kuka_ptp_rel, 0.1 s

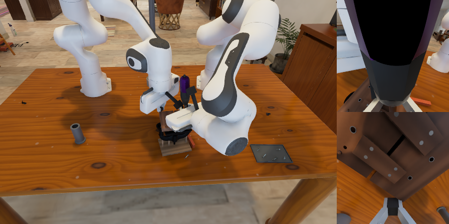R joints 19 17 25 127 -12 38 6, 456 23 153, 0 0 -100, 72 -70 0, 0. L joints -9 49 29 85 28 113 46, 521 112 208, -91 -38 -18, -40 91 9, 10. Camera 1118 3 669, -78 6 -63, 7 100 1

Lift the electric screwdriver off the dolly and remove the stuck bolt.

R: PTP_REL {A1 -0.67, A2 0.11, A3 0.06, A4 -0.25, A5 0.01, A6 0.21, A7 -2.12}
L: GRIP(7.0)
